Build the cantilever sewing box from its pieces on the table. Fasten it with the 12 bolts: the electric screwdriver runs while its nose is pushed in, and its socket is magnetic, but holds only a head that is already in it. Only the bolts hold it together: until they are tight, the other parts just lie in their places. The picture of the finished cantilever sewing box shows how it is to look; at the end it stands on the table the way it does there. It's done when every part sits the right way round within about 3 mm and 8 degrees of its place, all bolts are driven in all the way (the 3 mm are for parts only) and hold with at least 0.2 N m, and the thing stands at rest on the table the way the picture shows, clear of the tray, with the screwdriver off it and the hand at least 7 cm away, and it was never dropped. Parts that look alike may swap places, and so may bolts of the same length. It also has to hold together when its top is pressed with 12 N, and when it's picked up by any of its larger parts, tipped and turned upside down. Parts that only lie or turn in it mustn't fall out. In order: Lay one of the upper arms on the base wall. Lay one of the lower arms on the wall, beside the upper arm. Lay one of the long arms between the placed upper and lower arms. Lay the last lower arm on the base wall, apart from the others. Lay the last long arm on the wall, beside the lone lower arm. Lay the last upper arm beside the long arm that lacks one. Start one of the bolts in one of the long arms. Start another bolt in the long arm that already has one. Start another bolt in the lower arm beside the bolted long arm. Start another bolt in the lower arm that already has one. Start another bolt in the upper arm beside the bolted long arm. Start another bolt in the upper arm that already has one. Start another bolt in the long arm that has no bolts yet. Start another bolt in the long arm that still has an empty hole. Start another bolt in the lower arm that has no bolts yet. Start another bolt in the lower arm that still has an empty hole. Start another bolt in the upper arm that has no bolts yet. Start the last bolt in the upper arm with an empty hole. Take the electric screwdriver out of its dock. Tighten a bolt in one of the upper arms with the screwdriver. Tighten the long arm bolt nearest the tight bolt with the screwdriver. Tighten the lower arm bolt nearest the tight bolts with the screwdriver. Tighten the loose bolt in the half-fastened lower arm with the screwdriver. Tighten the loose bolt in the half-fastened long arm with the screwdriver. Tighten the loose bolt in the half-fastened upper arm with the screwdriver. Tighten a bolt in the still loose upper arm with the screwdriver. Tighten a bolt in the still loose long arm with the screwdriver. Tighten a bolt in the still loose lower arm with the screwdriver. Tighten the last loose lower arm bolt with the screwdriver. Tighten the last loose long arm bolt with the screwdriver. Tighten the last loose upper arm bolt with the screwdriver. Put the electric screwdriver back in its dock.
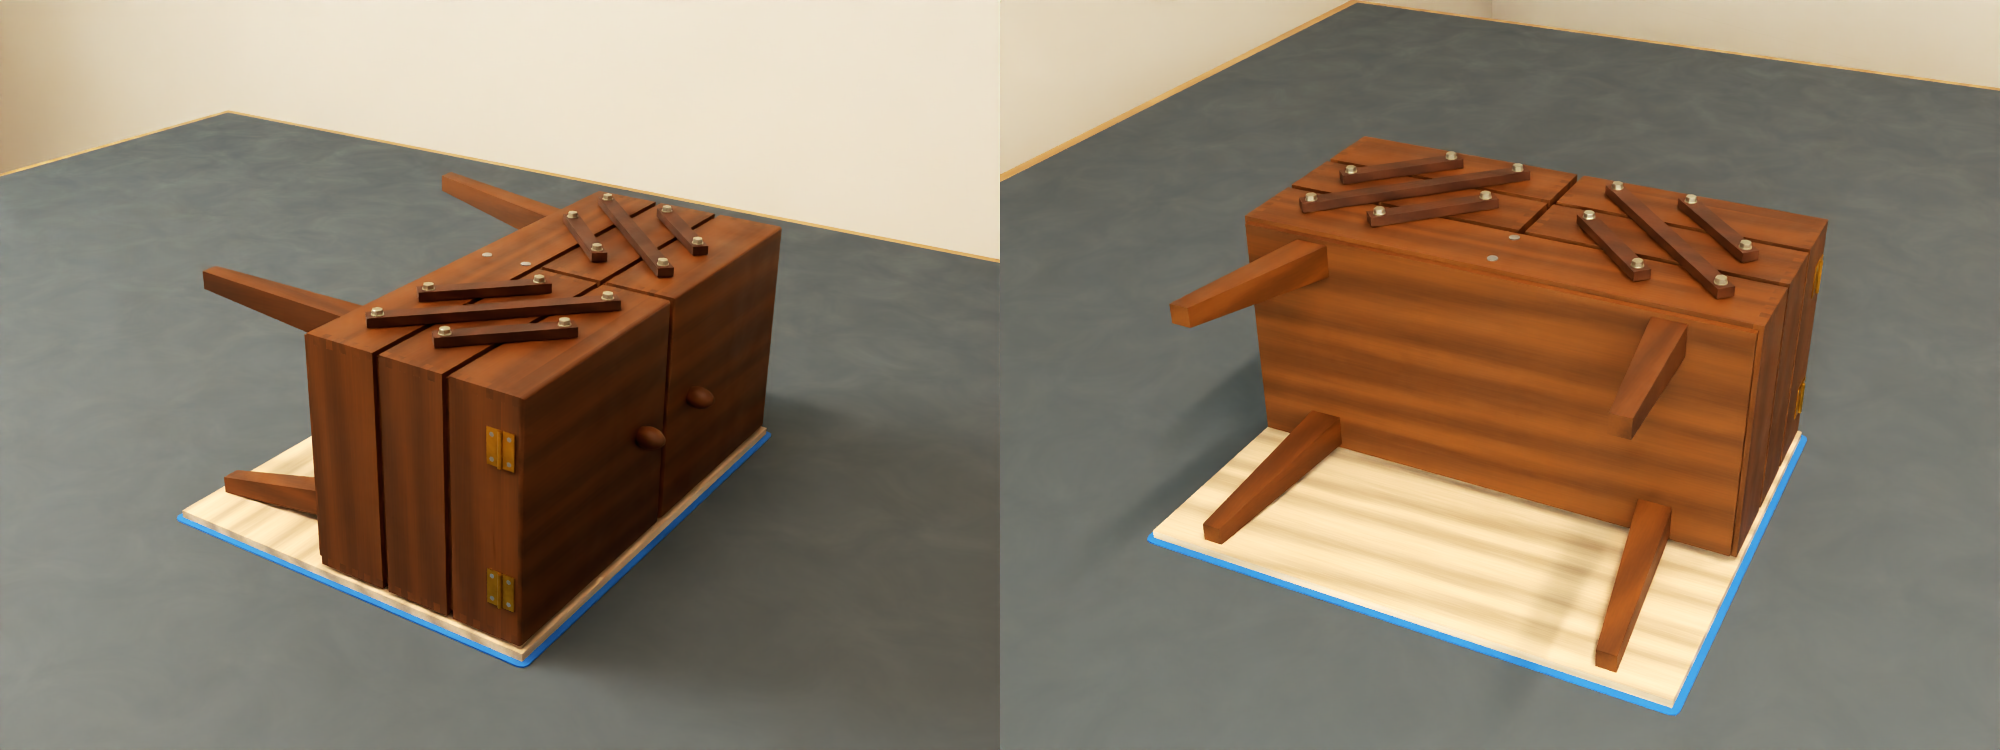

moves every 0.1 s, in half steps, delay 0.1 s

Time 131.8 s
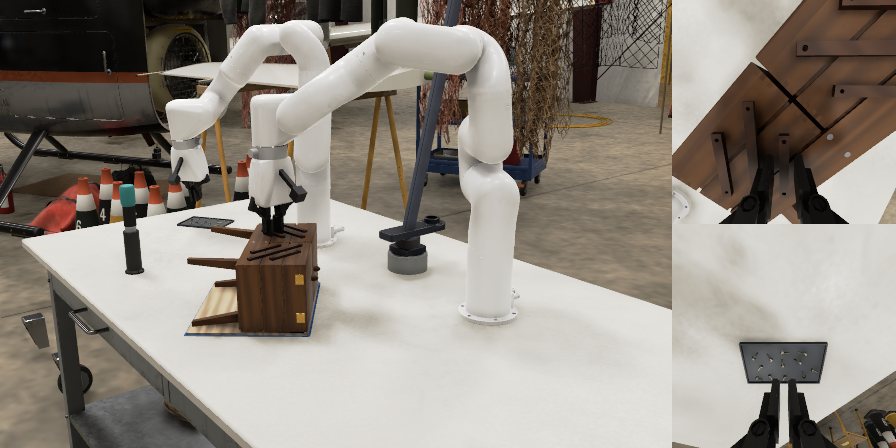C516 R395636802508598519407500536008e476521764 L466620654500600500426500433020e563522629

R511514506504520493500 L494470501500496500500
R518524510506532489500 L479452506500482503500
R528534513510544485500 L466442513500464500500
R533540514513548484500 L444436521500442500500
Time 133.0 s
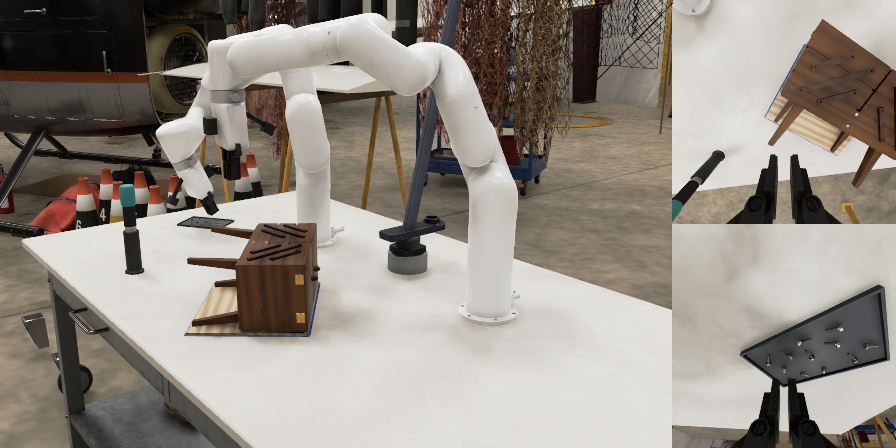C516 R405648807536591522441504581008e459525764 L442591672500600500553500415012e542531634

L509484559499400502500
L517488565499400502500
L521488566500398500500
L518490564500398500500
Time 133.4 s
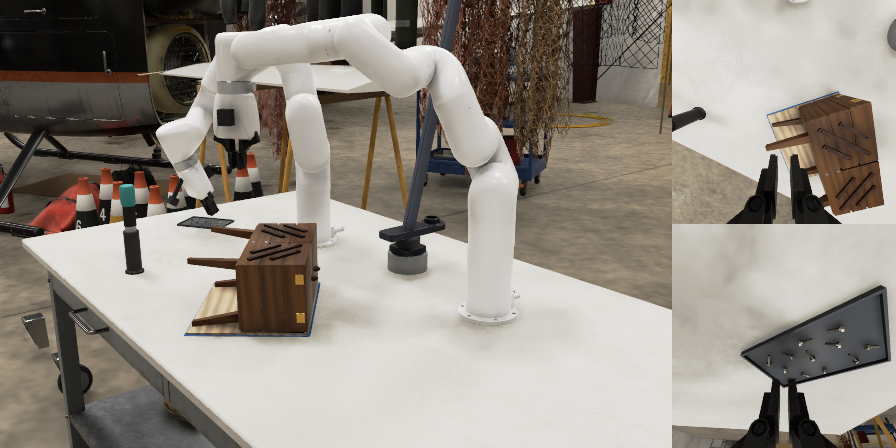C516 R405649807536591522441504580008e459525764 L444588684499600500596500473012e541533639

L515492564500402500500
L513494573500410500500
L504496565500428500500
L494504552500456500500
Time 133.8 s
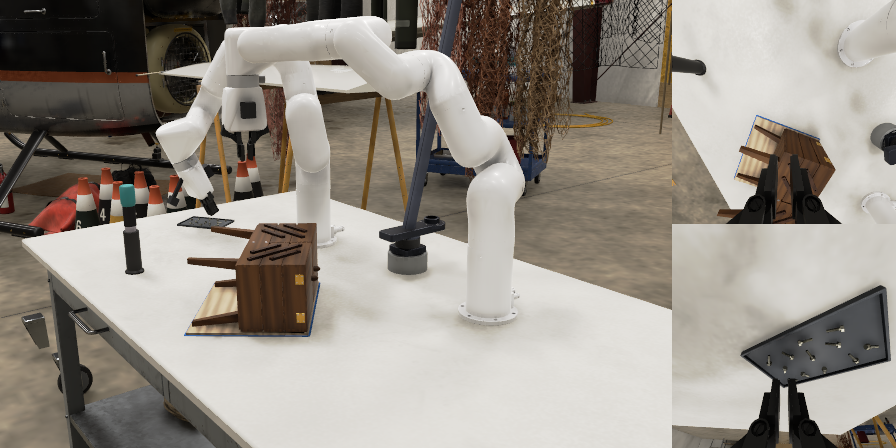C516 R405649807536591522441504580008e459525764 L447586698500600500592500539012e540535646

L487508541
L485506524500496500500
L490504512
L495500506
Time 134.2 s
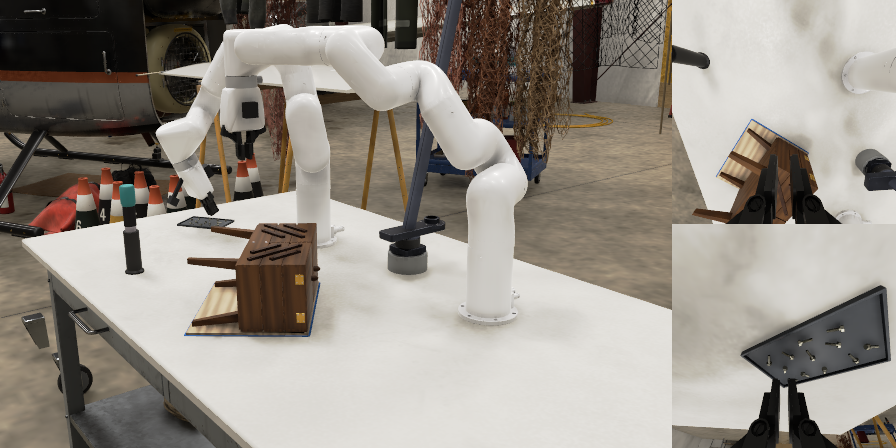C516 R405649807536591522441504580008e459525764 L445588706500600500586500552012e535542652

hold
L500502500
hold
hold
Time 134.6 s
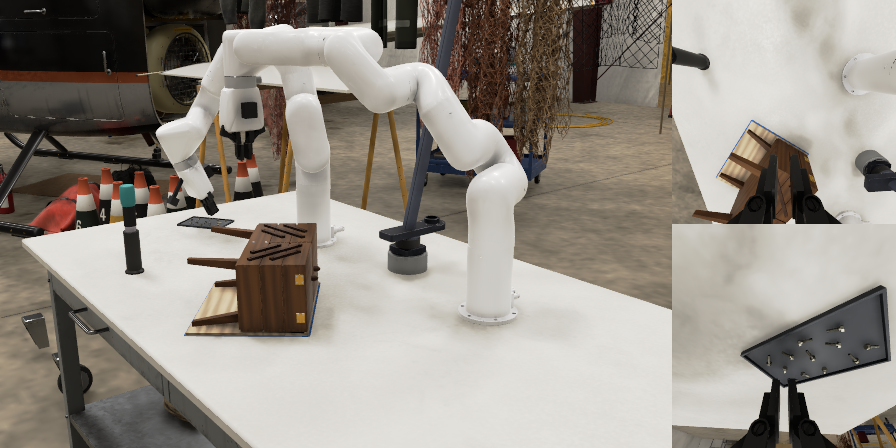C516 R405649807536591522441504580008e459525764 L445588706500600500586500551012e534543652

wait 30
R502502501
R508508506
R517514511
R521516515
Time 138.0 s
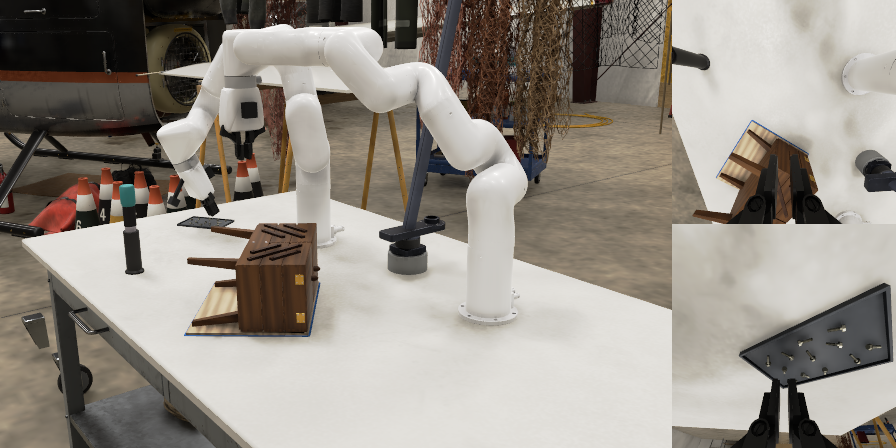C516 R406650808536591522441504580008e459525764 L445588706500600500586500551012e534543652

R519516515
R519516515
R516514513500498500500
R510512510
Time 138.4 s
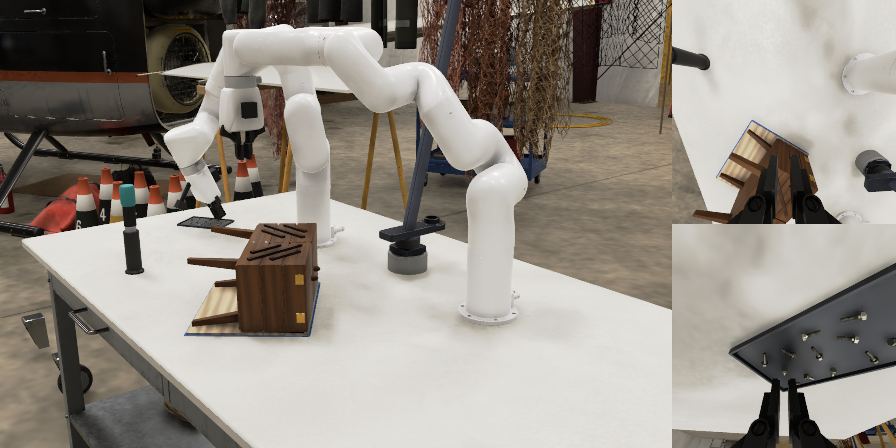C516 R410653811536591522441504580008e458525765 L445588706500600500586500551012e534543652

R506510505
R504510501
R503508500
R501508498
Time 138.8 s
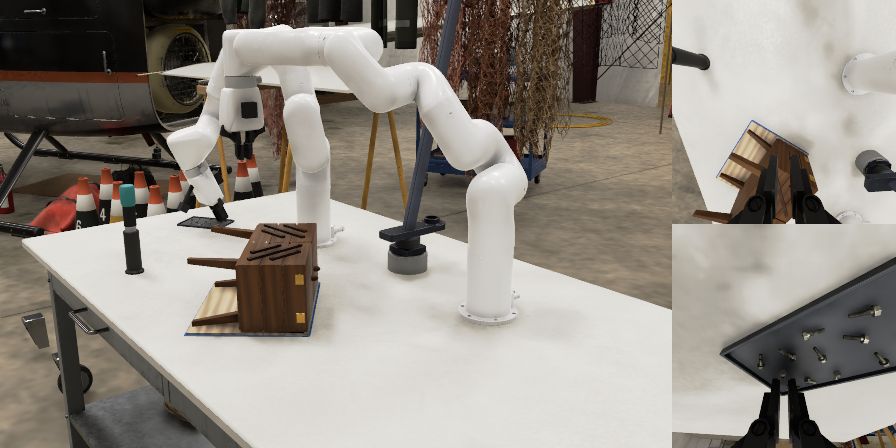C516 R412655812536591522440505580008e457525765 L445588706500600500586500551012e534543652

R497504500
R497504500
hold
R500502500
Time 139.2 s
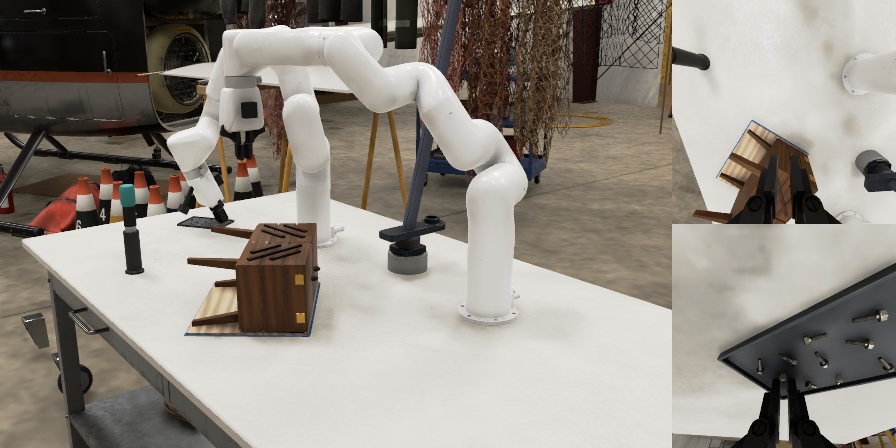C516 R412656812536591522440505580008e456526765 L445588706500600500586500551012e534543652

R500502500
hold
hold
R500502500500500500492
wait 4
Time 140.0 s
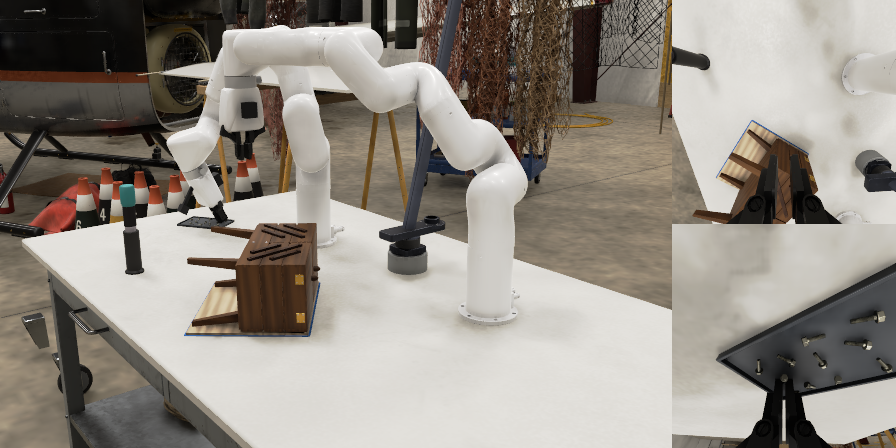C516 R411656812536591522440504580003e456526765 L445588706500600500586500551012e534543652

hold
hold
R501492498
R503478500
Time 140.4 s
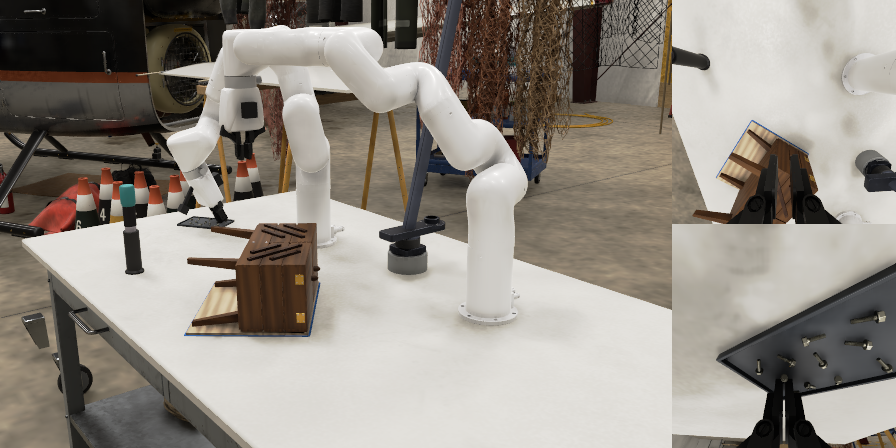C516 R411656812536591522440504580002e456526765 L445588706500600500586500551012e534543652

R499462502
R499454502
R498454499
R500464500
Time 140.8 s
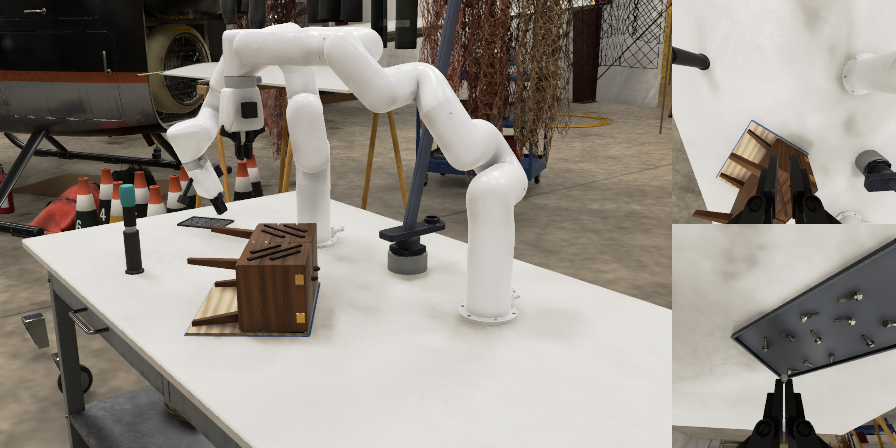C516 R412648812535591522440504580002e462524765 L445588706500600500586500551012e534543652

R500476500
R500486500
hold
R500498500
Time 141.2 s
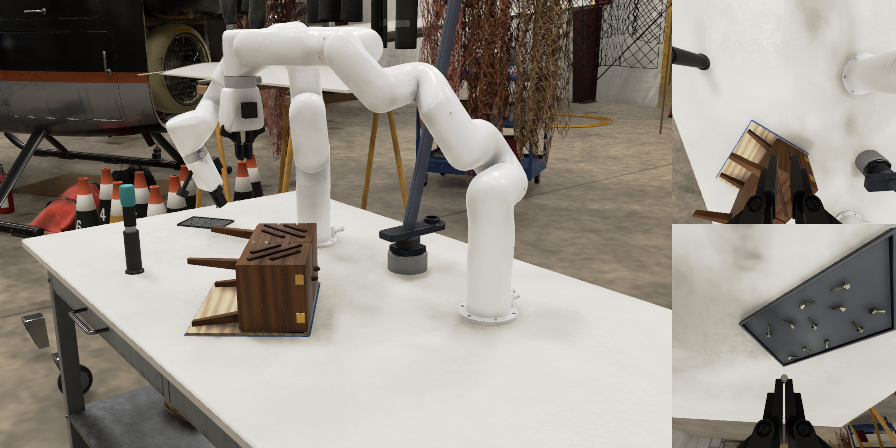C516 R412644812536591522440504580002e466523765 L445588706500600500586500551012e534543652

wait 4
R502496491496498499500
R506490479490494497500
R510480459480484496500
R515472440469478493500
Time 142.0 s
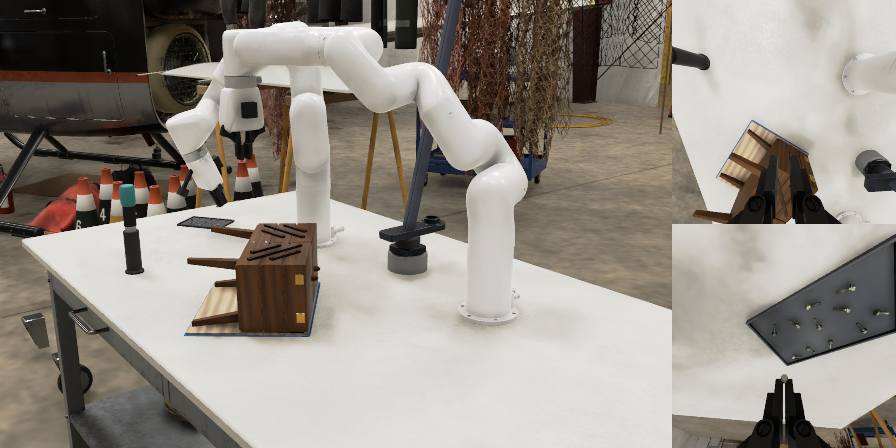C516 R412643810536591520439508579002e468522765 L445588706500600500586500551012e534543652

R519462423459472493500
R525454409452468492500
R527450403450464495500
R523454405448464497500
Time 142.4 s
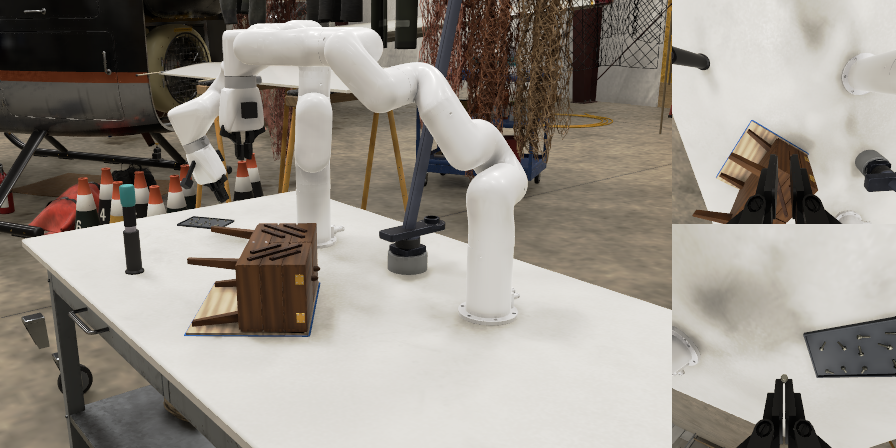C516 R416635794538592503425529560002e478520765 L445588706500600500586500551012e534543652

R523454405447466498500
R523450405448466501500
R523448402447466505500
R521452404448468507500
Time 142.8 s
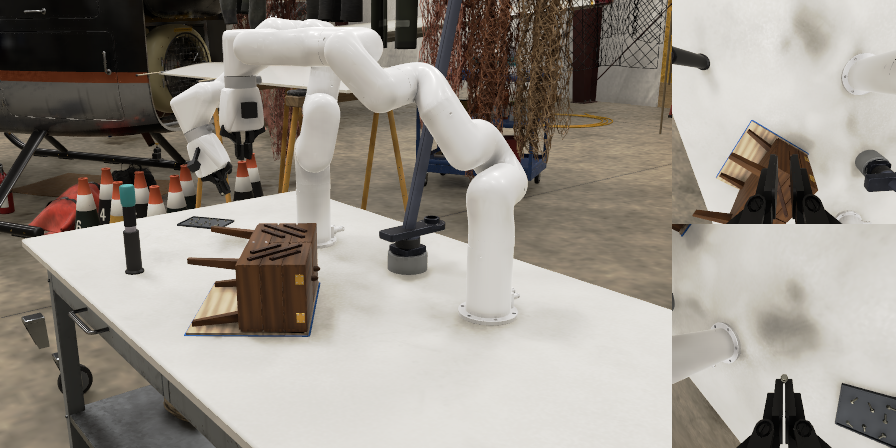C516 R421625774540589480414544525002e488520765 L445588706500600500586500551012e534543652

R526452402447468508500
R528450402446468513500
R529452405446470515500
R525454407446472515500
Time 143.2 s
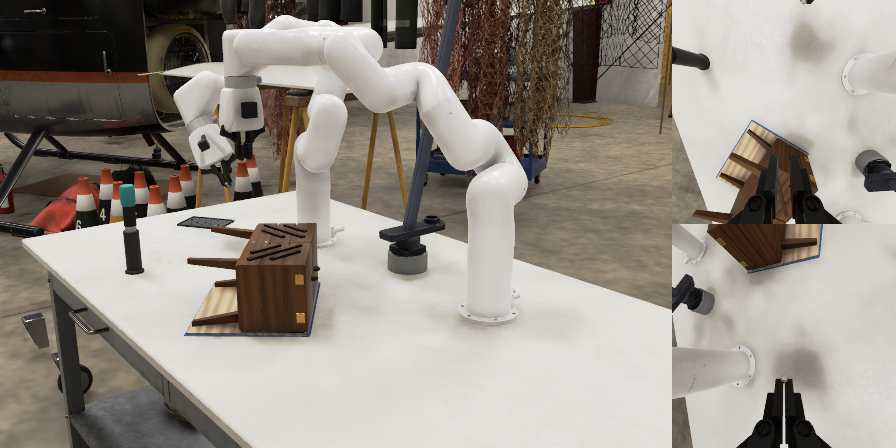C516 R426615754541581458409540487002e497521767 L445588706500600500586500551012e534543652

R526454402448474517500
R526454402449476518500
R529458405455480517500
R531464412463486517500
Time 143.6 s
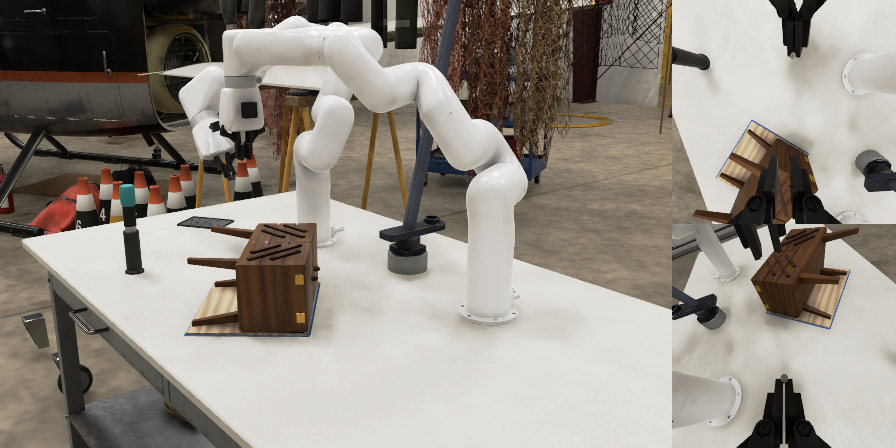C516 R432605734542568440411518458002e503523771 L445588706500600500586500551012e534543652

R533472418471490513500
R535482425484494507500
R533492437492498504500
R529498452
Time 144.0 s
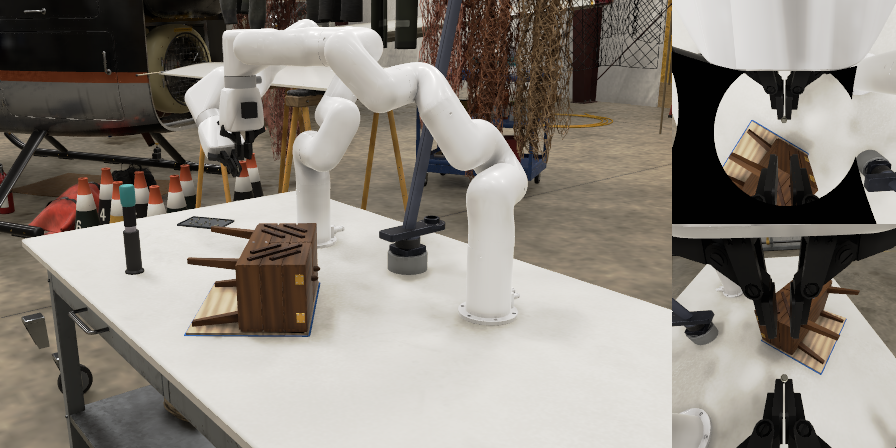C516 R438600717543558431414501448002e510526775 L445588706500600500586500551012e534543652

R521500468
R512500482
R505500491
hold
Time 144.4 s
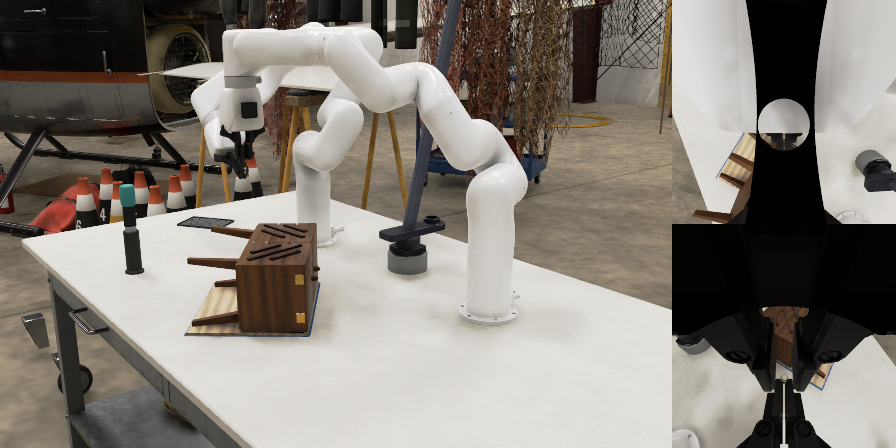C516 R443599709542558430414500449002e514529777 L445588706500600500586500551012e534543652

hold
hold
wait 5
L501504498
L505510491
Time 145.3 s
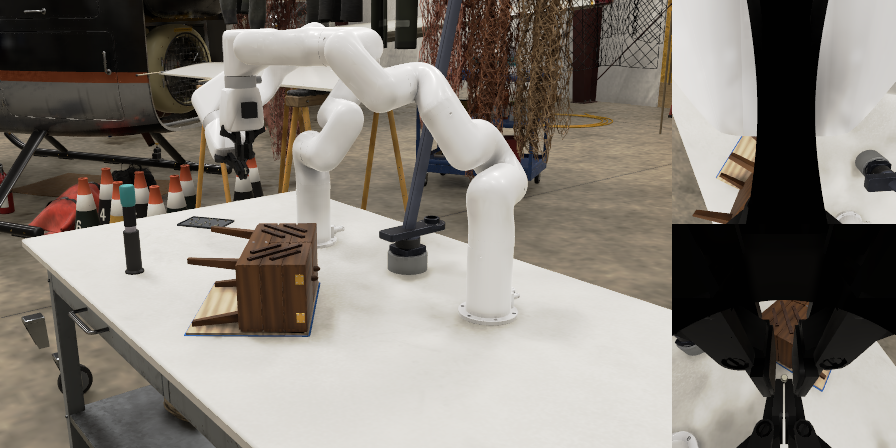C516 R443599709542558430414500449002e515529777 L445588706500600500586500551012e534543652

L507516485
L510518482
L510518485
L506516489
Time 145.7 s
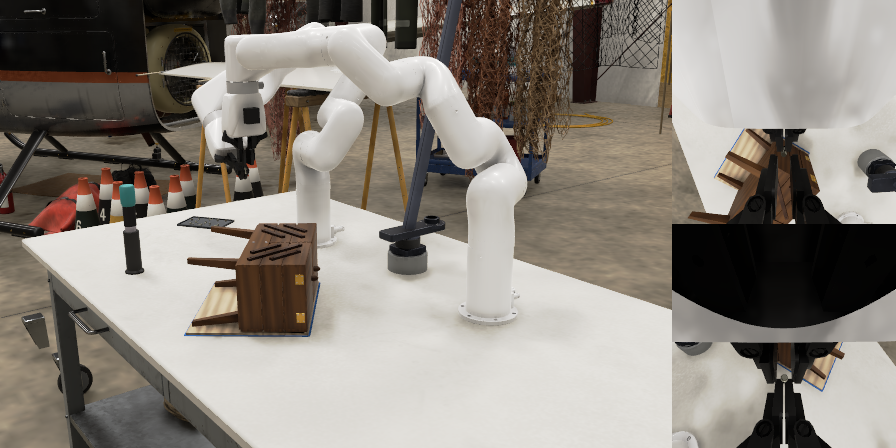C516 R443599709542558430414500449002e515529777 L447591703500600500586500551012e537539650

L502512494
L501510498
L500506500
L500506500
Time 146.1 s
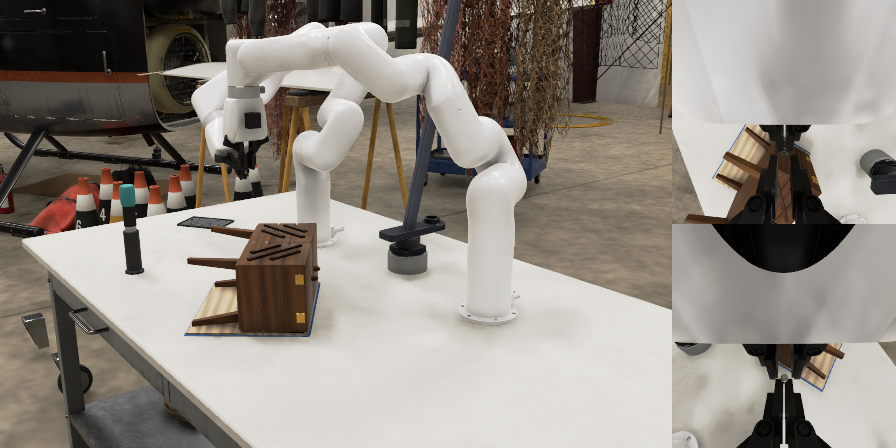C516 R443599709542558430414500449002e515529777 L447593702500600500586500551012e539537649

L500504500
L500504500
L502504501
hold
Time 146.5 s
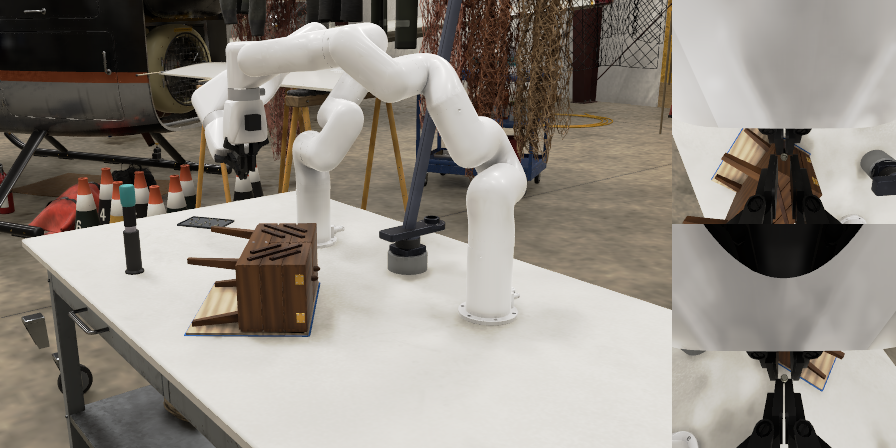C516 R443599709542558430414500449002e515529777 L447594702500600500586500551012e539537649

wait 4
L500500500
L500498500500500500488
hold
hold
hold
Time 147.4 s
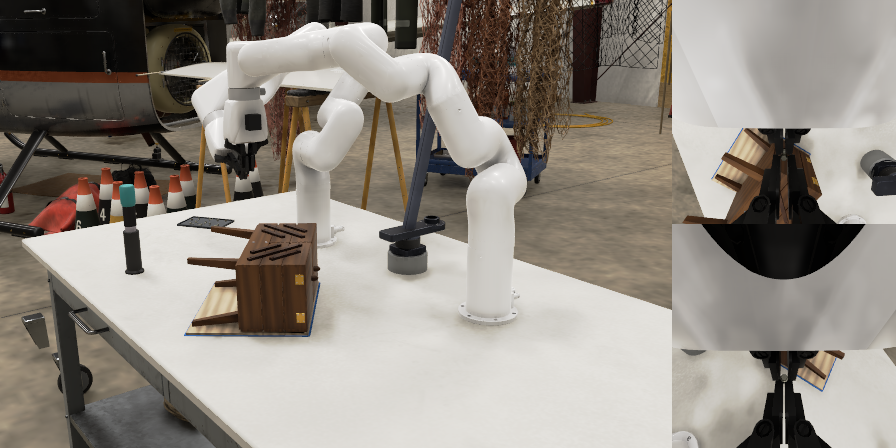C516 R443599709542558430414500449002e515529777 L447594702500600500586500551007e539537649

hold
hold
hold
hold
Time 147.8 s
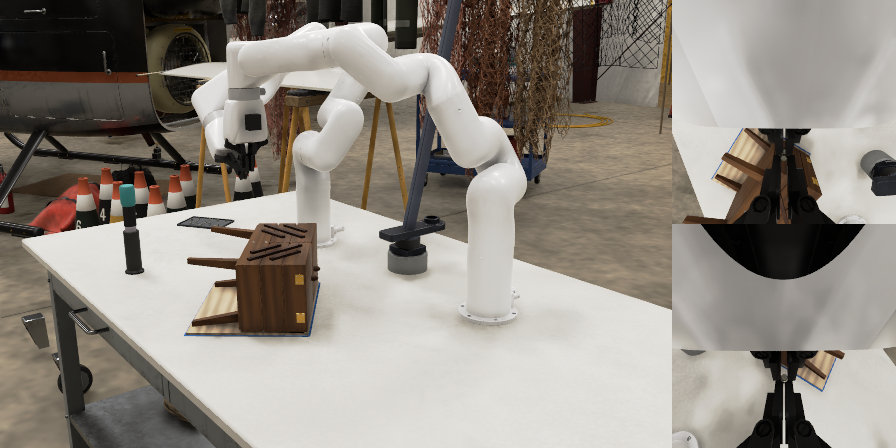C516 R443599709542558430414500449002e515529777 L447594702500600500586500551006e539537649

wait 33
R500500500500500500514
R500500500500500500503
R499500502
R494500511
R485500524
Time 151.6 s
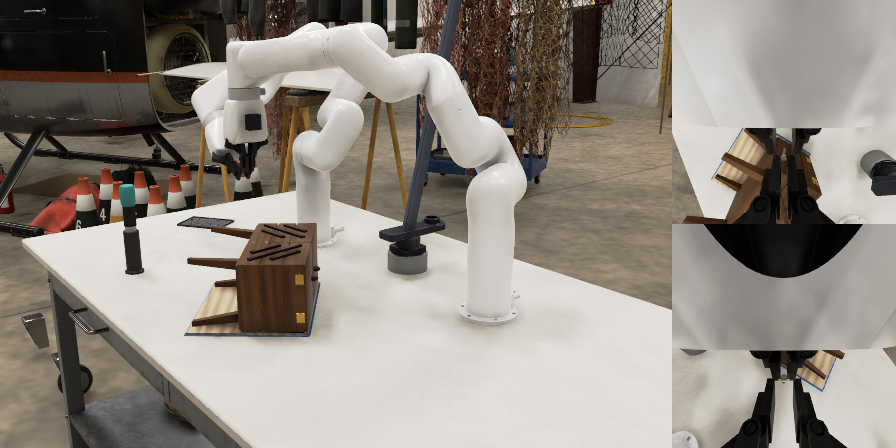C516 R443599709542558430414500449016e515529777 L447594702500600500586500551006e539537649

R475502547500498503500
R466506567499496507500 L501500498
R460516584501490521500 L508500491
R463530593502482535500 L513498477500498500500
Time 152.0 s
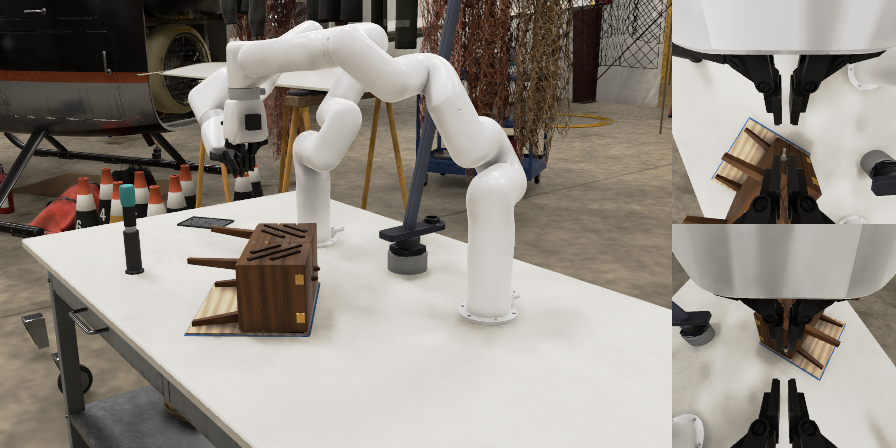C516 R438600718541559430415498448008e511527775 L447594702500600500586500551006e539537648

R467538594505474548500e507504511 L521498455500492500500
R471542593505470553500 L527500435500482500500
R474546589507466558500 L534504417500474500500
R476548589509464556500 L536508411500472500500
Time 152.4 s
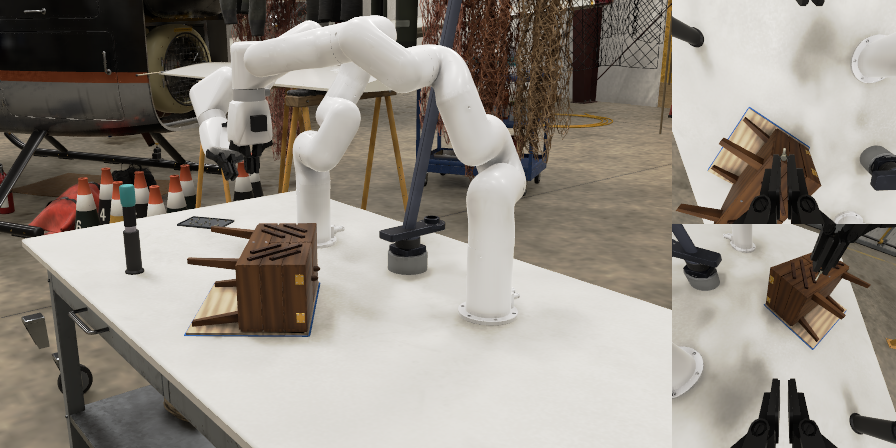C516 R431607737532571437429474435008e512527776 L451594694500600500582500557006e546531644

R474548595511462556500 L537526414500474500500
R476544596515462551500 L531544427501480498500
R474542595518462551500 L522558448500486497500
R474544592519460549500 L512556466500492500500
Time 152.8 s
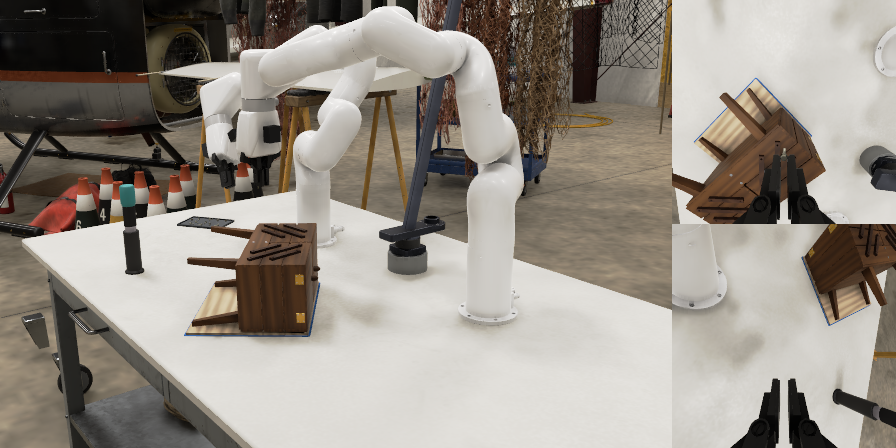C516 R426617757516584448462457418008e516530778 L459599677500600500571500571006e557525636

R474544589520458548500 L507550482500496500500
R471546593523456547500 L503544490
R473546594526456544500 L500530497
R473546597527456543500 L502518501
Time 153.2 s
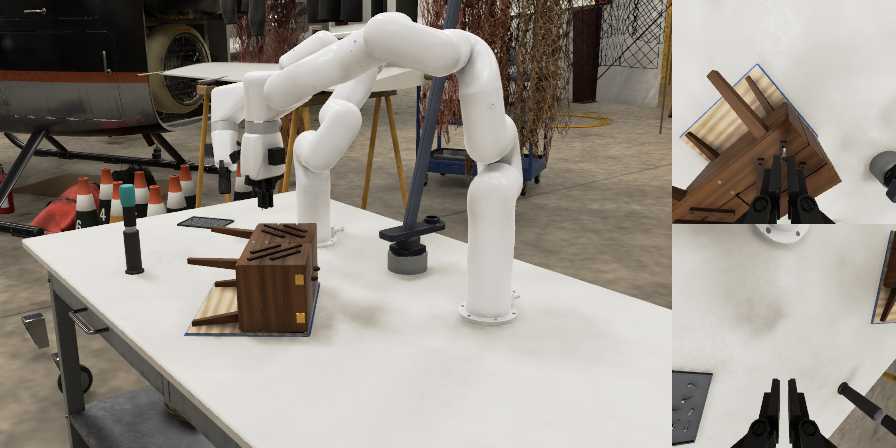C516 R420626776499593463504463407008e519531779 L460610671500600500568500574006e558524635

R471546595530456540500e493500515
R473548587532456537500
R478550578530462532500
R482552563524470527500
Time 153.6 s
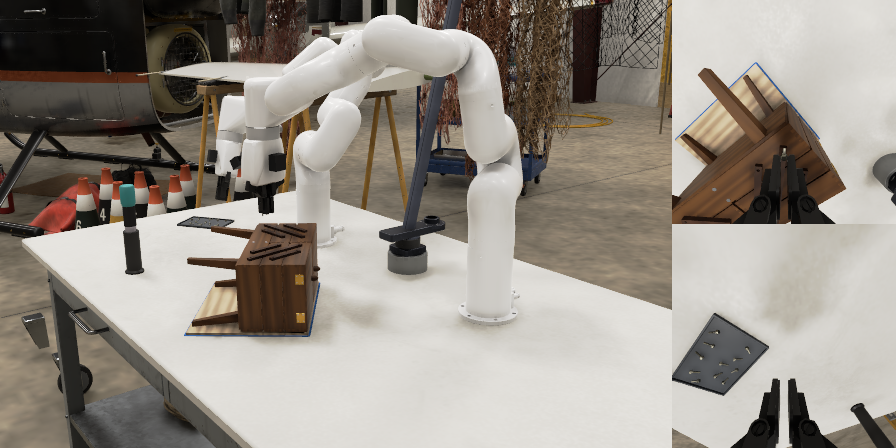C516 R415636796482596478541487410008e516531782 L460612671500600500568500574006e557524635

R488550537516480515500
R493546515509492508500
R496536502505498504500
R500520500
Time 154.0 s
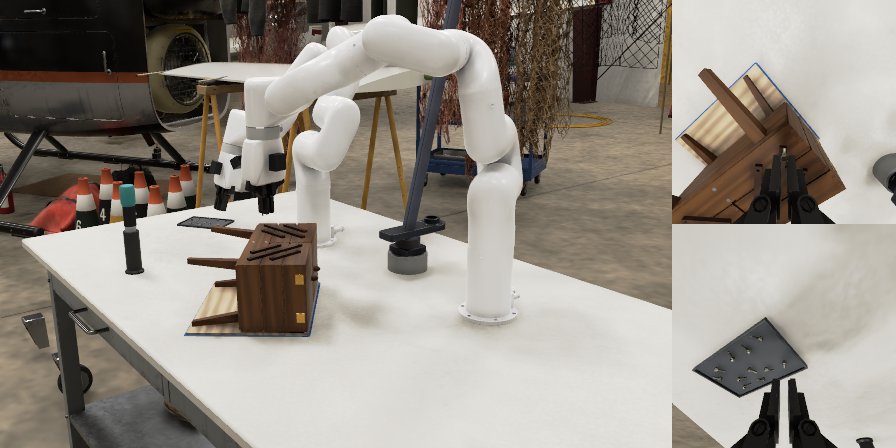C516 R412647805473595485555503417008e507529786 L460612671500600500568500574006e557524635

R500510500
hold
hold
R500500497
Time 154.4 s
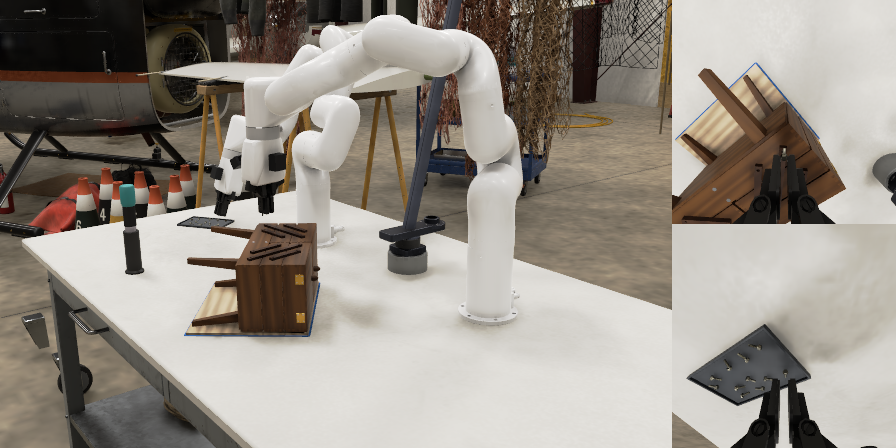C516 R412649805472595486555504417008e504528787 L460612671500600500568500574006e557524635

hold
hold
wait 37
R495504496 L504504495
R489510491 L509508492
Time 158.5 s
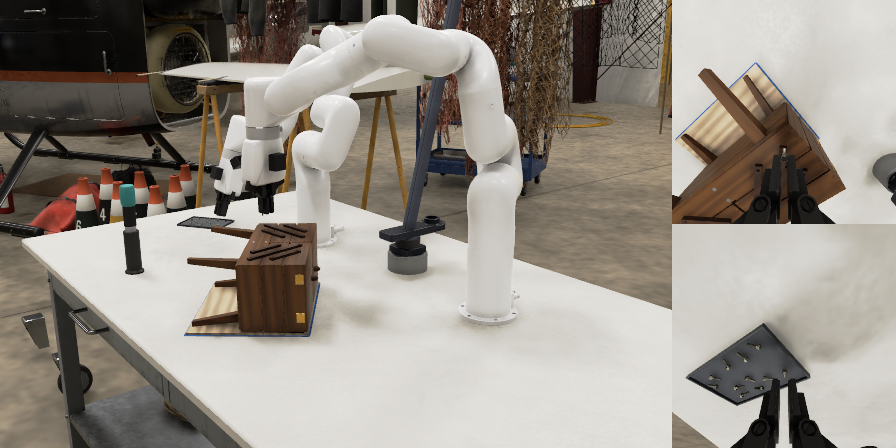C516 R412649805472595486555504416008e504528787 L460612671500600500568500574006e557524635

R483514489 L513512487
R482516490 L511512486
R482516490 L509514489
R486516489 L504514495
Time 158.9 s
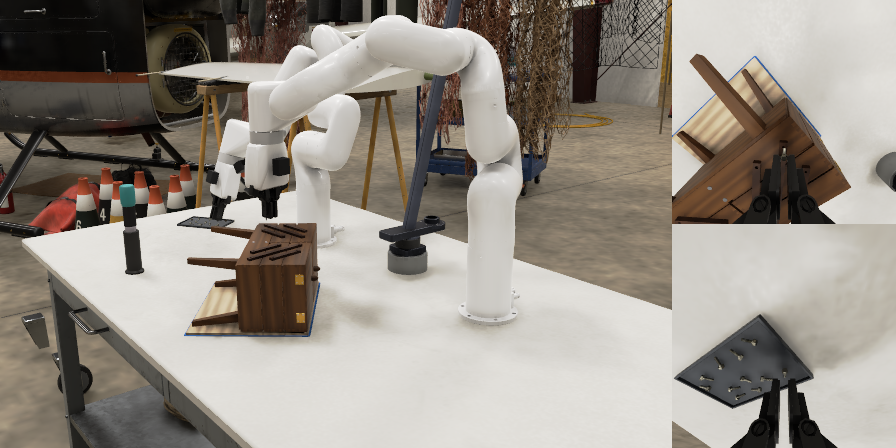C516 R409653803472595486555504417008e498527788 L463615669500600500568500574006e559524634

R489514494 L500508500
R494510495 L499506502
R495508496 L497504500
R497508497
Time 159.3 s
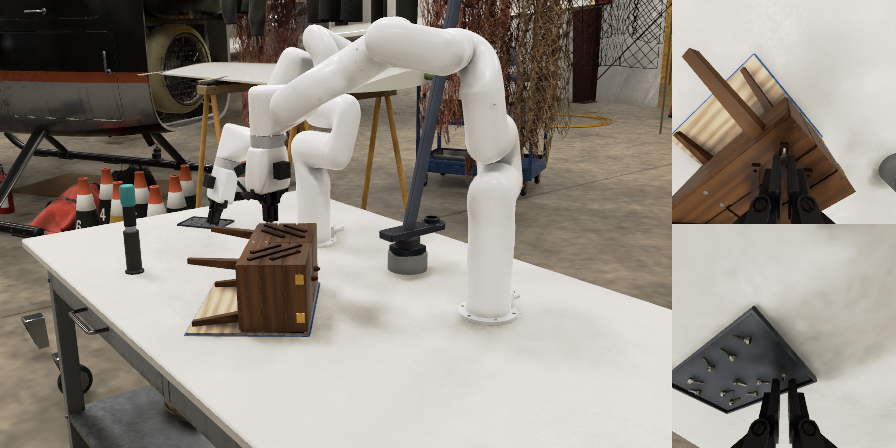C516 R407655801472595486555504417008e492527790 L463617669500600500568500574006e559524634

R500508500 L499502502
R500506500
L500502500
R501506498 L500502497
L503502497
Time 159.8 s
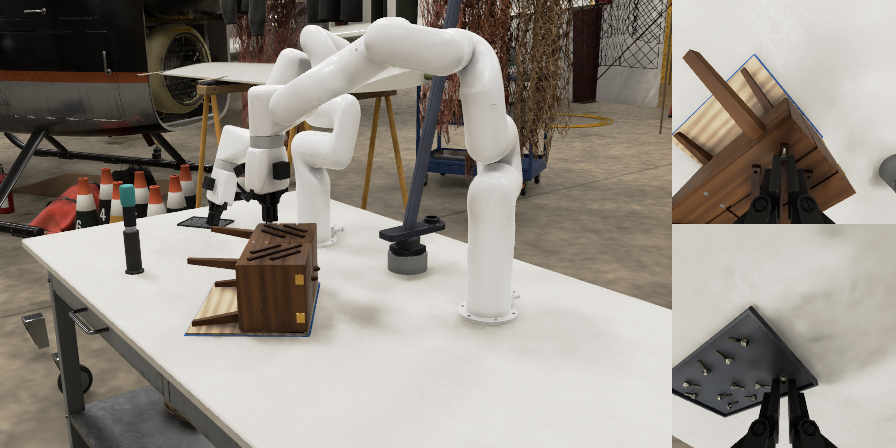C516 R407656801472595486555504416008e490527790 L463617669500600500568500574006e559524634

L504504501
hold
L498500506
L496500502
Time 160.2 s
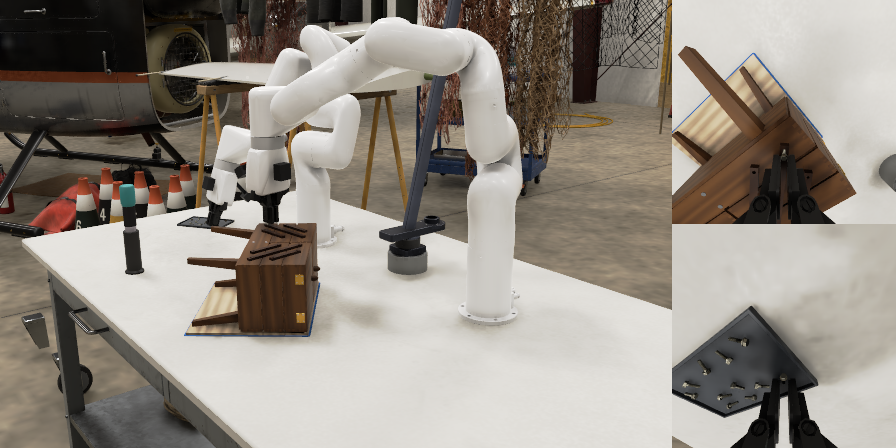C516 R406656801473595486555504417008e490527790 L463617669500600500568500574006e559524634

L498502499
hold
L501502498
L500502500
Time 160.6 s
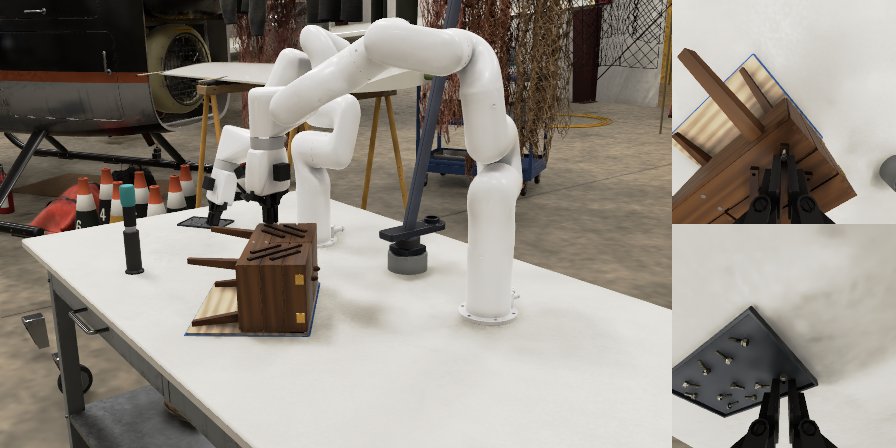C516 R406656801473595486555504417008e490527790 L463618669500600500568500574006e559524634

hold
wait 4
R501504498 L500502500
R501502498 L501504498
hold
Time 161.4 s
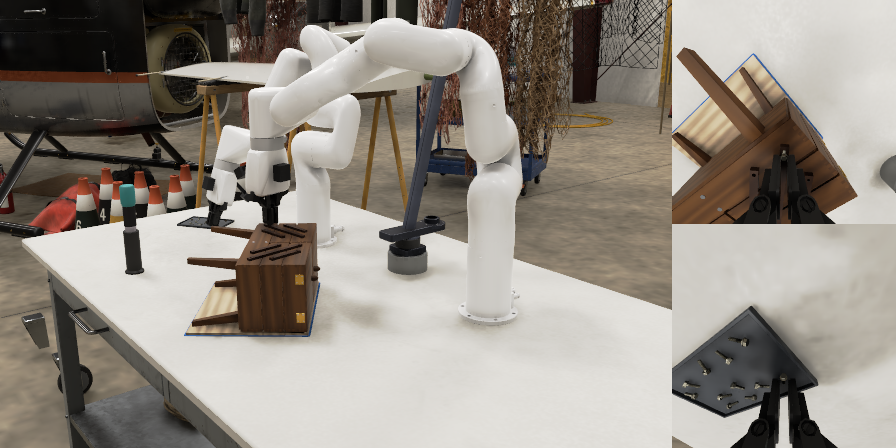C516 R407656801473595486555504416008e490527790 L463618669500600500568500574006e558524634

L501504498
L499504502
hold
L501504498
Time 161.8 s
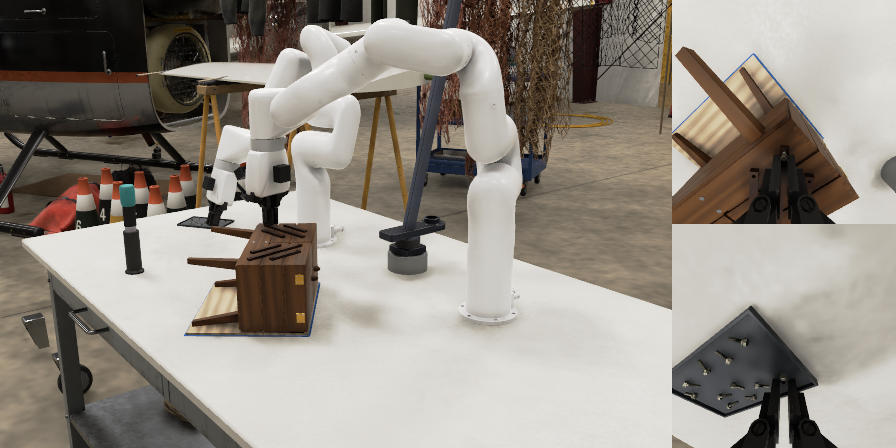C516 R407656801472595486555504416008e490527790 L463618669500600500568500574006e558524634

L505504497
L504504498
L502504501
L499504502
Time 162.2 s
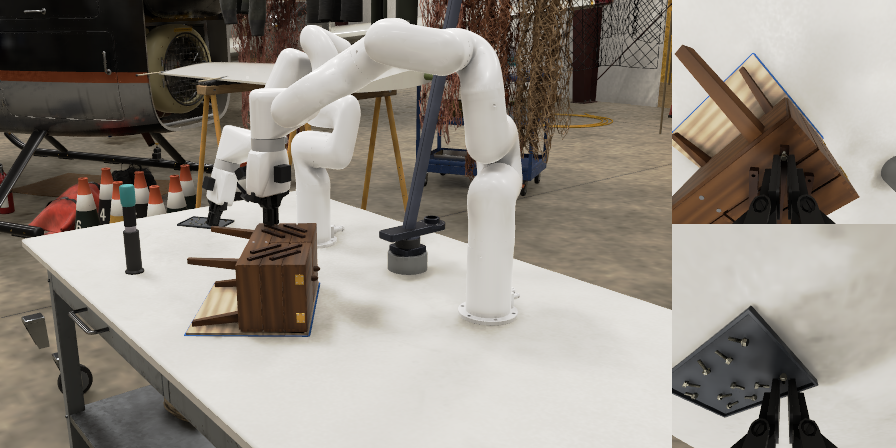C516 R407656801472595486555504416008e490527790 L463618669500600500568500574006e559524634

hold
L500504500
L501504498
L500504500
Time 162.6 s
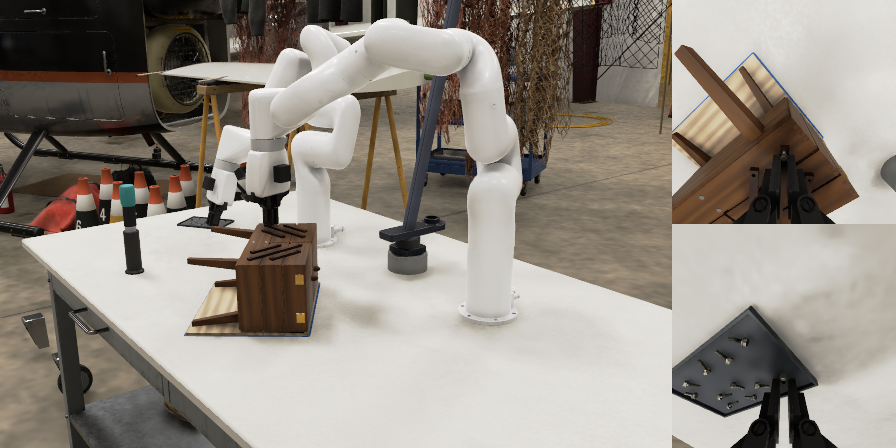C516 R407656801472595486555504416008e490527790 L463618668500600500568500574006e559524634

L500504503
L499504502
L498504499
L501504498
